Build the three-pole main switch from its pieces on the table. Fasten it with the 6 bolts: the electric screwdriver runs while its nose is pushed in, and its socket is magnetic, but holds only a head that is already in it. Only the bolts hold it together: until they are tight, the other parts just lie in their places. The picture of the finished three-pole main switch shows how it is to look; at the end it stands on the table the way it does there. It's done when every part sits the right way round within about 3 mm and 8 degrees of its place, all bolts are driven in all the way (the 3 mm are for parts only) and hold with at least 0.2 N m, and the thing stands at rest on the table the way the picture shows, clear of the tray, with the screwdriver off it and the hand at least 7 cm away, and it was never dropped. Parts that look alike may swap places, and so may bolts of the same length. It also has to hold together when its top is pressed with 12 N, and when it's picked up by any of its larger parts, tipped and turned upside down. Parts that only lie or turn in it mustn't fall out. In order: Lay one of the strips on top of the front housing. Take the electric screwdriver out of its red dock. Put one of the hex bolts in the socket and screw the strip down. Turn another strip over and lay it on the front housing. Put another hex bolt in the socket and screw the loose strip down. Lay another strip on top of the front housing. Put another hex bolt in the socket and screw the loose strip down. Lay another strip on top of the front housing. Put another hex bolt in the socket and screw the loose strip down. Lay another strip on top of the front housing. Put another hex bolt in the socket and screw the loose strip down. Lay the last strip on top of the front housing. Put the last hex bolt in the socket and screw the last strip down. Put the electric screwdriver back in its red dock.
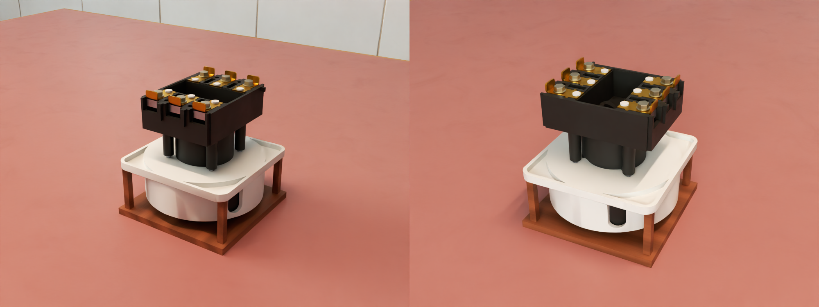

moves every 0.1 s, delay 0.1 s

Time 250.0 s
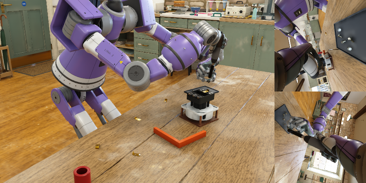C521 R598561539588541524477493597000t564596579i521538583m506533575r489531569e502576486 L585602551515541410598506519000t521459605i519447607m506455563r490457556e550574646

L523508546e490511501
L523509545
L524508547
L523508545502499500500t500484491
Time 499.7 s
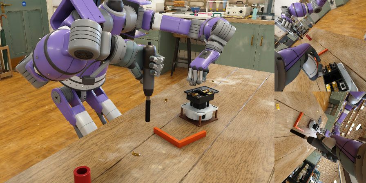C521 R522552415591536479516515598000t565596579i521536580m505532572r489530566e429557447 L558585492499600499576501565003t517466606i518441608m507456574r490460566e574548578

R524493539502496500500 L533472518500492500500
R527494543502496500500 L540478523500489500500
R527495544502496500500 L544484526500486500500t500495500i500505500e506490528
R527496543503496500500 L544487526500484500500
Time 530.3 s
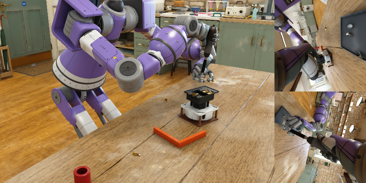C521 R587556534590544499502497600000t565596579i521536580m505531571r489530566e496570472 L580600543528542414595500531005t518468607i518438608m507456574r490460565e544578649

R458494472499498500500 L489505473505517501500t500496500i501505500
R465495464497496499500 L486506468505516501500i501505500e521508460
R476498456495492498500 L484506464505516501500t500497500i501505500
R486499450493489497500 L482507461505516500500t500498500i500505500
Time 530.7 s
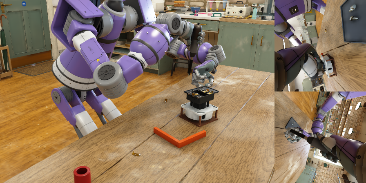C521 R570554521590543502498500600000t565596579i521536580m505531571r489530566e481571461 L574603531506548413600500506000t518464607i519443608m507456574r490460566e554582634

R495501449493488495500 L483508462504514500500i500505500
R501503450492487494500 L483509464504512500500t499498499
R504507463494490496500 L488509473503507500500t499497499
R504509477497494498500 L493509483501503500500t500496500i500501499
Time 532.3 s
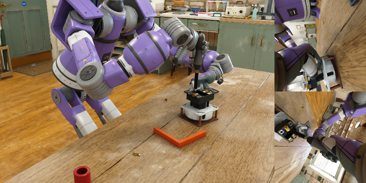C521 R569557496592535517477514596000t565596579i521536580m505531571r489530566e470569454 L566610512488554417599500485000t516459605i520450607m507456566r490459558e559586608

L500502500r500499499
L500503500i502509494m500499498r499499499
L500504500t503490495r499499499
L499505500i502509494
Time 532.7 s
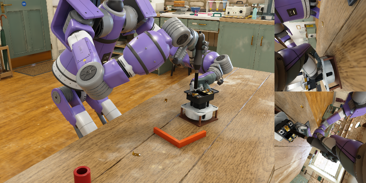C521 R569557496592535517477514596000t565596579i521536580m505531571r489530566e470569454 L566610512488554417599500485000t516459605i519450607m507455563r490458556e559587608

L499506500
L500508500t503491495
L500508501
R500500500 L499508501501500500500
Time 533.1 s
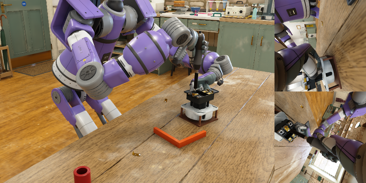C521 R569557497592535517477514596000t565596579i521536580m505531571r489530566e470569454 L566611512487553416599500485000t516459605i519450607m507455563r489457556e559587608

hold
hold
hold
hold
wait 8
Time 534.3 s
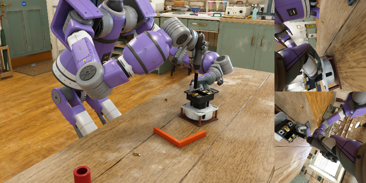C521 R569557497592535517477514596000t565596579i521536580m505531571r489530566e470569454 L566611512487554417599500485000t516459605i519450607m507455563r489457556e559587608

hold
hold
hold
hold
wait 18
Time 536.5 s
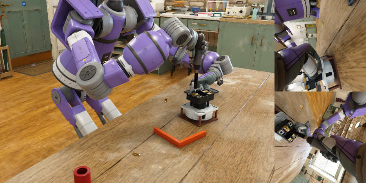C521 R569557497592535517477514596000t565596579i521536580m505531571r489530566e470569454 L566611512487554417599500485000t516459605i519450607m507455563r489457556e559587608

hold
hold
hold
hold
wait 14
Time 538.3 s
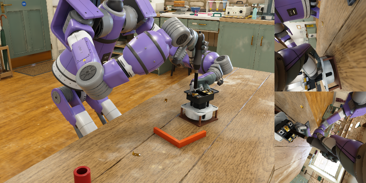C521 R569557497592535517477514596000t565596579i521536580m505531571r489530566e470569454 L566611512487554417599500485000t516459605i519450607m507455563r489457556e559587608

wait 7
R500503500
R500505501
R500505501
R501504500
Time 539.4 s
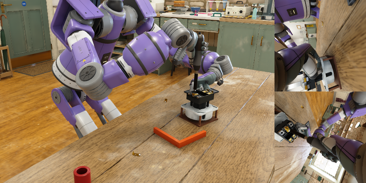C521 R569558497592535517477514596000t565596579i521536580m505531571r489530566e469570455 L566611512487554417599500485000t516459605i519450607m507455563r489457556e559587608

R501503499
R500503499
R500502500
R500501500
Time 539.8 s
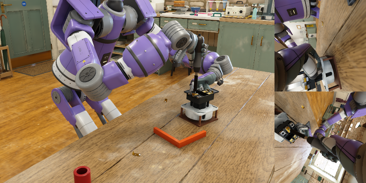C521 R569560497592535517477514596000t565596579i521536580m505531571r489530566e469571455 L566611512487554417599500485000t516459605i519450607m507455563r489457556e559587608

R501501500
R500502499
hold
hold
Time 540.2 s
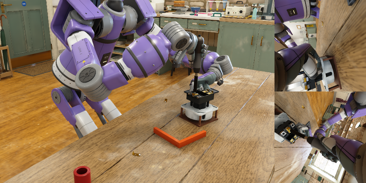C521 R569560497592535517477514596000t565596579i521536580m505531571r489530566e469571455 L566611512487554417599500485000t516459605i519450607m507455563r489457556e559587608

R501500500
R501501500
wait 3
R500501500
hold
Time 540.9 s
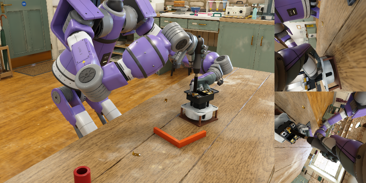C521 R569561497592535517477514596000t565596579i521536580m505531571r489530566e469571455 L566611512487554417599500485000t516459605i519450607m507455563r489457556e559587608

hold
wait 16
R501501499
R501502499
R501503499
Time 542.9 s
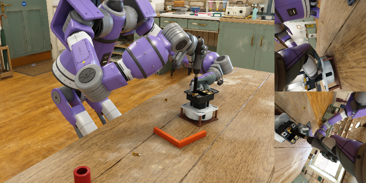C521 R569561497592535516478514596000t565596579i521536580m505531571r489530566e468571455 L566611512487554417599500485000t516459605i519450607m507455563r489457556e559587608

hold
R500502500
R500502500
R500502500
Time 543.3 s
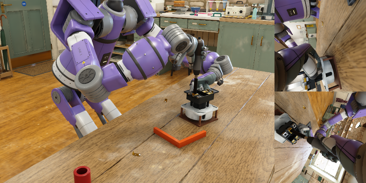C521 R569562497592535517477514596000t565596579i521536580m505531571r489530566e468572455 L566611512487554417599500485000t516459605i519450607m507455563r489457556e559587608

R500503499
R500505499
R501506499
R501506500
R501506500
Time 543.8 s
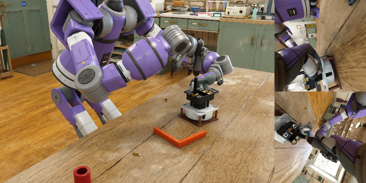C521 R569563497592535517478514596000t565596579i521536580m505531571r489530566e468572455 L566611512487554417599500485000t516459605i519450607m507455563r489457556e559587608

R501506500
R501507500
hold
hold
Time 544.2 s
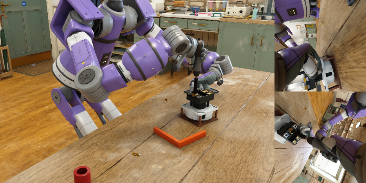C521 R569563497592535516477514596000t564596579i521536580m505531571r489530566e468572456 L566611512487554417599500485000t516459605i519450607m507455563r489457556e559587608

R501507499i500500499
hold
R501507500
hold
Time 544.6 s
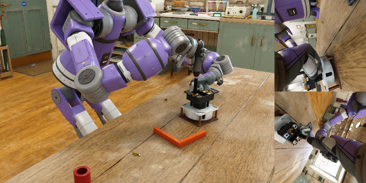C521 R569564497592536516477514596000t564596579i521536580m505531571r489530565e468572456 L566611512487554417599500485000t516459605i519450607m507455563r489457556e559587608

hold
R501507499
hold
R501507500
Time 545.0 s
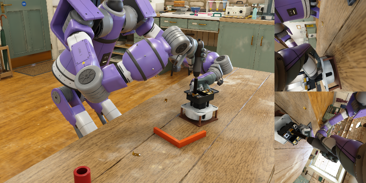C521 R569564497592536516477514596000t564596579i521536580m505531571r489530565e468573456 L566611512487554417599500485000t516459605i519450607m507455563r489457556e559587608

R501507500
hold
R501507499
hold
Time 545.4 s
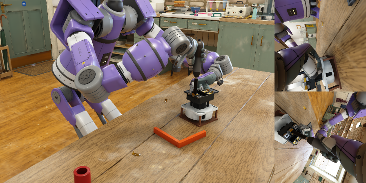C521 R569564497592536516477514596000t564596579i521536580m505531571r489530565e468573456 L566611512487554417599500485000t516459605i519450607m507455563r489457556e559587608

hold
hold
hold
hold
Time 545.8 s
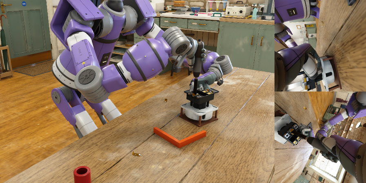C521 R569564497592536516477514596000t564596579i521536580m505531571r489530565e468573456 L566611512487554417599500485000t516459605i519450607m507455563r489457556e559587608

hold
R501506500
Ri500502500m500502501r500502501
hold
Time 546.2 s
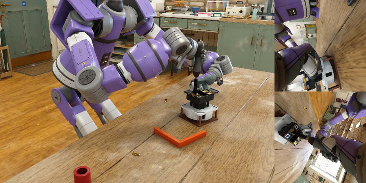C521 R569565497592536517477514596000t564596579i521536580m505532571r489531565e468573456 L566611512487554417599500485000t516459605i519451607m507455563r489457556e559587608

Ri500498497m500500497r500501496
Ri500501499m500502501r500502501
Rm500502500r500502501
R501504499i500501499
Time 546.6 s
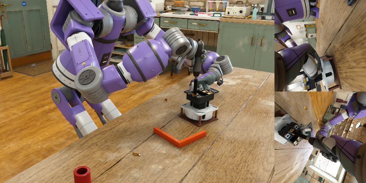C521 R569565497592536517477514596000t565596579i521537581m505533573r489531567e468573456 L566611512488554417599500485000t516459605i519451607m507455563r489457556e559587608

R501506500i500501499m500502500r500502500
R501507500
Rr500502500
Ri501500497m500501499r500501499
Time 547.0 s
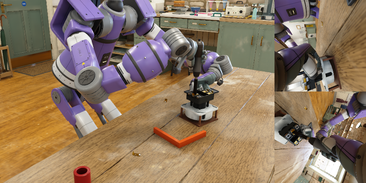C521 R569566497592536517477514596000t565596579i521540584m505535576r488534572e468573456 L566611512488554417599500485000t516459605i519451607m507455563r489457556e559587608

Rm500501498
R501505500i500500496m500501497r500501498
hold
Ri500496492m500498489r500498488
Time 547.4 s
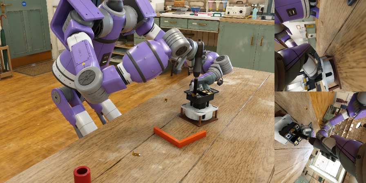C521 R569566497592536517477514596000t565596579i521539583m505535576r488534572e468573456 L565611512488554417599500485000t516459605i519451607m507455563r489457556e559587608

hold
hold
Ri500499497m500501495r500502495
R501503499r500502496
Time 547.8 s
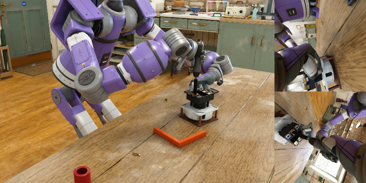C521 R569566497592536517477514596000t564597578i521535579m505531570r488530565e468573456 L565611512488554417599500485000t516459605i519451607m507455563r489457556e559587608

R501501499
R501500499i500500498m500501497r500502496
R501498499
R500497499r500502497
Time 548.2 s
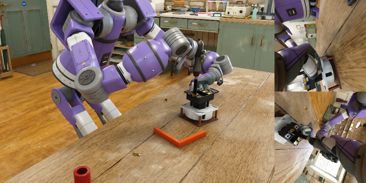C521 R569565497592536517477514596000t564597578i521535579m506531570r489530566e468573456 L566611512488554417599500485000t516459605i519451607m507455563r489457556e559587608

R500496499
R500494500
R500493500
R501494500
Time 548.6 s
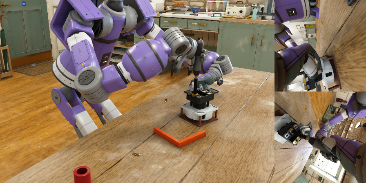C521 R569564497592535516478514597000t564597578i521536580m506531570r489530566e468573456 L566611512488554417599500485000t516459605i519451607m507455563r489457556e559587608

R501494500
R500494500
R500495500
R500495499
